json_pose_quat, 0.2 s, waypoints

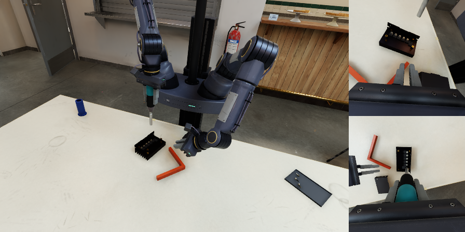R 406 -72 1012, 2 0 -100, -18 -98 0, 33. L 439 69 837, -26 -73 -63, -96 13 25, 11. Base. Camera 1037 223 1420, -78 -24 -57, -33 94 6
{"right": {"position": [0.406, -0.072, 1.012], "rotation": [0.001, 0.996, -0.092, 0.011], "gripper": 0.033}, "left": {"position": [0.439, 0.069, 0.837], "rotation": [0.389, 0.633, -0.643, 0.186], "gripper": 0.011}, "base": [0.000, 0.000, 0.000]}

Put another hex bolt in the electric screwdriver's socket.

{"right": {"gripper": 0.000}, "left": {"position": [0.429, 0.123, 0.836], "rotation": [0.392, 0.709, -0.574, 0.116]}}
